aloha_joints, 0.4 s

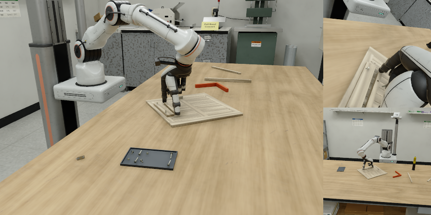R joints 30 52 57 -32 131 157, 579 -251 793, 0 -1 -100, -57 82 0, 94, tips 21 -13 176, 22 144 178, 8 62 105, -14 57 94, -30 56 85. Torso joints 380. Base. Camera 857 -1277 1167, -28 90 -34, 96 29 -1
[0.515, 0.910, 1.002, -0.562, 2.283, 2.746, 0.69, 0.021, -0.013, 0.176, 0.022, 0.144, 0.178, 0.008, 0.062, 0.105, -0.014, 0.057, 0.094, -0.030, 0.056, 0.085, 0.380, 0.000, 0.000, 0.000]

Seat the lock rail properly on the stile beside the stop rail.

[0.515, 0.908, 1.012, -0.552, 2.269, 2.752, 0.69, 0.022, -0.013, 0.176, 0.022, 0.146, 0.177, 0.008, 0.062, 0.105, -0.014, 0.057, 0.094, -0.030, 0.056, 0.085, 0.380, 0.000, 0.000, 0.000]
